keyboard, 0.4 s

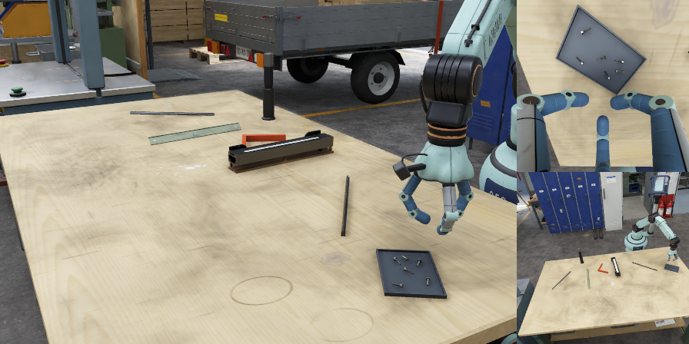R 300 413 860, 0 100 0, 5 0 100, 32, tips 0 -30 134, 17 10 133, -19 11 133. Base. Camera 489, 0 34 94, 100 1 0

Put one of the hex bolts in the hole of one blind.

> a4 f3 s2 x14 thumb 0 5 0 middle 2 -1 0
